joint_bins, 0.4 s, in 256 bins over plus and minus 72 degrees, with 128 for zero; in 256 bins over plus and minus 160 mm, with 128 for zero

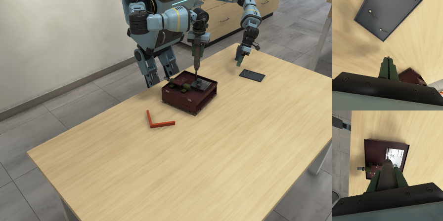R joints 121 45 -95 111 98 -90 126, 452 -200 1036, 1 0 -100, 87 49 0, 36. L joints 105 42 -111 92 -74 48 82, 505 167 847, -1 -42 -91, 67 -68 31, 2. Torso joints 458. Base. Camera 1332 -1324 1768, -55 55 -62, 71 70 0

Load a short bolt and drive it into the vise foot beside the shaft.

128 128 128 128 128 128 128 0 111 134 148 133 138 118 57 0 128 128 128 128
